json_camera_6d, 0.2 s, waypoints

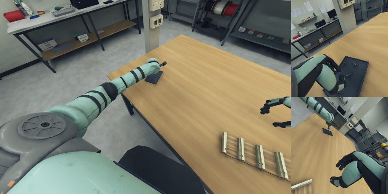R 402 66 323, 6 57 82, -17 -81 57, 30, tips 13 18 104, 18 60 105, 4 61 105. L 62 -177 777, 37 39 84, 55 64 -54, 4, tips 15 -27 91, 15 -51 92, 5 -36 62. Base. Head 26 48. Camera 580, -6 -57 -82
{"right": {"position": [0.402, 0.066, 0.323], "rotation": [-0.984, 0.171, -0.043, -0.165, -0.806, 0.569], "gripper": 0.030, "thumb": [0.013, 0.018, 0.104], "index": [0.018, 0.060, 0.105], "middle": [0.004, 0.061, 0.105]}, "left": {"position": [0.062, -0.177, 0.777], "rotation": [0.752, -0.659, -0.023, 0.546, 0.642, -0.538], "gripper": 0.004, "thumb": [0.015, -0.027, 0.091], "index": [0.015, -0.051, 0.092], "middle": [0.005, -0.036, 0.062]}, "base": [0.000, 0.000, 0.000], "head": [0.455, 0.838]}

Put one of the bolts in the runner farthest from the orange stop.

{"right": {"position": [0.402, 0.066, 0.323], "rotation": [-0.984, 0.172, -0.043, -0.165, -0.805, 0.569], "gripper": 0.030, "thumb": [0.013, 0.018, 0.104], "index": [0.018, 0.060, 0.105], "middle": [0.004, 0.061, 0.105]}, "left": {"position": [0.065, -0.177, 0.782], "rotation": [0.759, -0.651, -0.028, 0.536, 0.648, -0.542], "gripper": 0.003, "thumb": [0.015, -0.027, 0.091], "index": [0.015, -0.052, 0.092], "middle": [0.006, -0.036, 0.062]}, "base": [0.000, 0.000, 0.000], "head": [0.455, 0.838]}
